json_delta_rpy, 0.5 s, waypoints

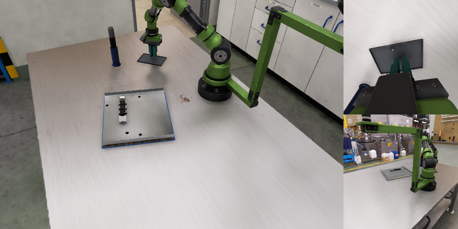R 154 -406 34, 0 0 -100, -71 71 0, 11. Camera 634 802 752, -33 -66 -67, -90 44 0

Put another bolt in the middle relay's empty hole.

{"arm": {"position": {"x": 5.2, "y": 4.4, "z": -17.0}, "rotation": {"roll": 0.1, "pitch": 0.0, "yaw": -0.4}}}
